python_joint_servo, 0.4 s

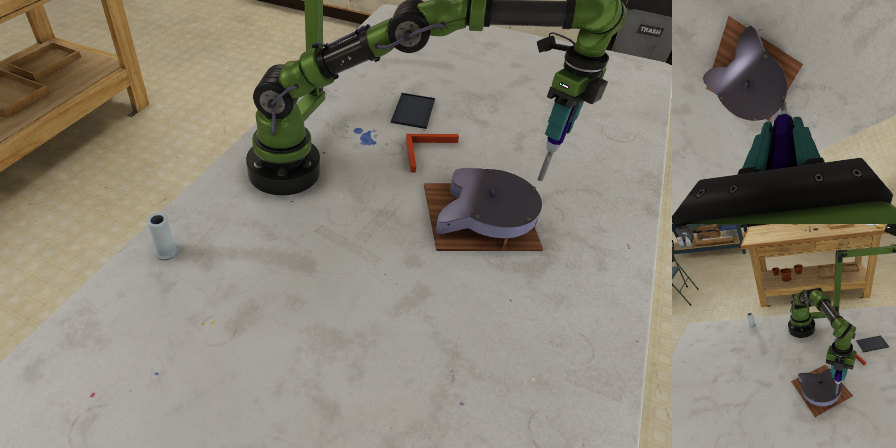R joints -13 51 -1 33 -40 118 -6, 549 120 226, -1 -2 -100, 38 92 -2, 28. Camera 542 -841 811, -31 64 -70, 90 44 1
arm.servo_j([-0.228, 0.896, -0.025, 0.585, -0.693, 2.065, -0.096])
arm.gripper.move(0.028)

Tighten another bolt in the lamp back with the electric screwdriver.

arm.servo_j([-0.212, 0.867, -0.002, 0.673, -0.636, 1.952, -0.035])
arm.gripper.move(0.000)
